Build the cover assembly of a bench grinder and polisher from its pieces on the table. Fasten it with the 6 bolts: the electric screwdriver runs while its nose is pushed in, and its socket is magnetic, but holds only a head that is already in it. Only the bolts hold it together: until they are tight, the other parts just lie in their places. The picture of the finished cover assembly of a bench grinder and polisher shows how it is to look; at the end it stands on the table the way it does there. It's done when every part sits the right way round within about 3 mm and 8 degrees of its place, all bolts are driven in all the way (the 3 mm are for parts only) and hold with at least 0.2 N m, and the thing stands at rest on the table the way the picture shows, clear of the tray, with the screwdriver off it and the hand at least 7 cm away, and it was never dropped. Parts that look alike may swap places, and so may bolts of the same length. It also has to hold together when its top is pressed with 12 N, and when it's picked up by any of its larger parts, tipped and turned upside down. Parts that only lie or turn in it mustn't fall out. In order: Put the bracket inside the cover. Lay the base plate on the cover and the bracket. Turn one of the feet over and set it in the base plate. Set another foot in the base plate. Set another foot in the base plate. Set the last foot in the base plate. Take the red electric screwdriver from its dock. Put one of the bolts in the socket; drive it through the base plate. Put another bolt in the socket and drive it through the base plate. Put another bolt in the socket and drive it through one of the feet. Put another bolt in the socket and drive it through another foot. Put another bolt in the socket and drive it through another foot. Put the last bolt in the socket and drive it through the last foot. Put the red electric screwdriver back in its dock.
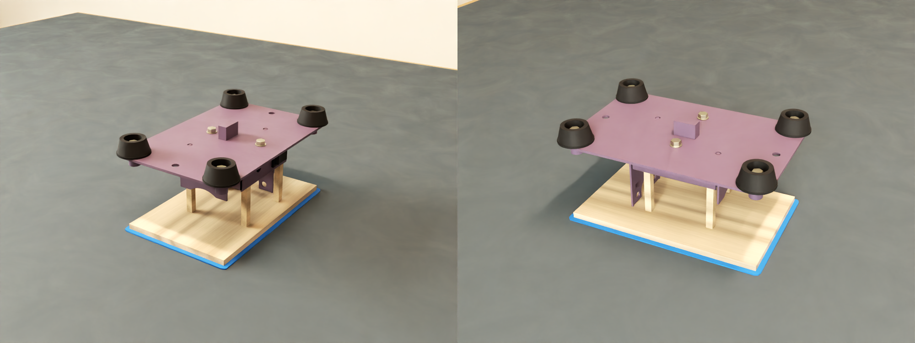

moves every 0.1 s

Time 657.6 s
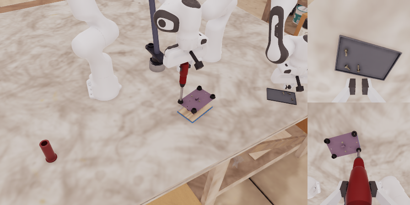C545 R535670474500600499413499451037e433573518 L679726507500600500400500499011e626590564

hold
R500499500
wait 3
R500502500
R500504500
R500506500
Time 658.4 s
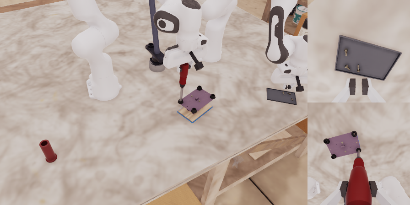C545 R535671474500600499413499451037e434573518 L679726507500600500400500499011e626590564

R500506500
hold
hold
hold
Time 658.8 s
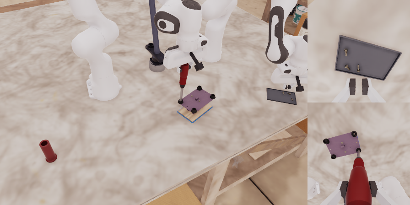C545 R535671474499600500413499451037e434573517 L679726507500600500400500499011e626590564

R499504501
R499505501
hold
hold
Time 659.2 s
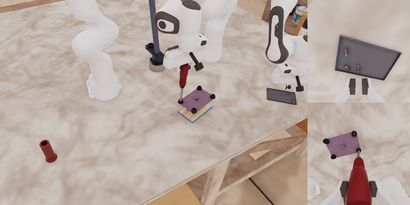C545 R535672474499600499413499451037e434573517 L679726507500600500400500499011e626590564

hold
hold
R500505500
hold
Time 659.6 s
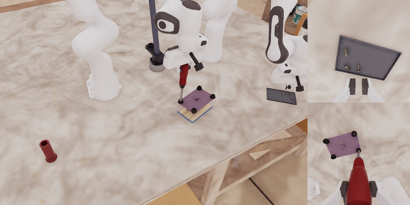C545 R535672474499600499413499450037e435573517 L679726507500600500400500499011e626590564

hold
hold
R499505500
hold
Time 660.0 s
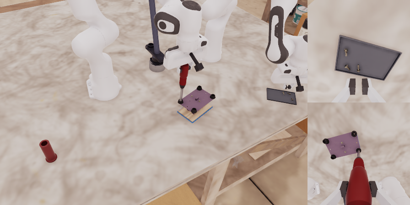C545 R535672474499600500413499450037e435573517 L679726507500600500400500499011e626590564

hold
hold
hold
hold
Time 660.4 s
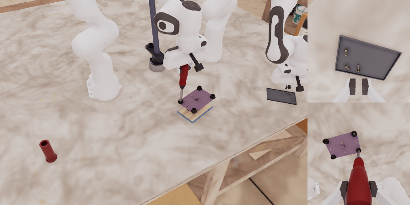C545 R535672474499600500413499451037e435573517 L679726507500600500400500499011e626590564

R500505501
hold
hold
R499504500
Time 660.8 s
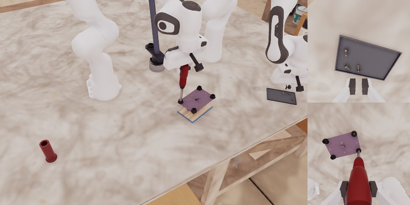C545 R535673474499600499413499450037e435573517 L679726507500600500400500499011e626590564

hold
hold
hold
R500505500
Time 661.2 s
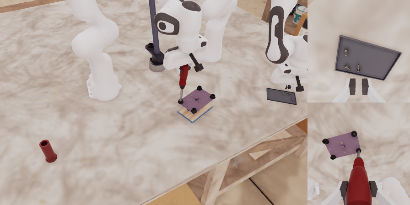C545 R535673474499600499413499451037e435573517 L679726507500600500400500499011e626590564

hold
hold
hold
hold
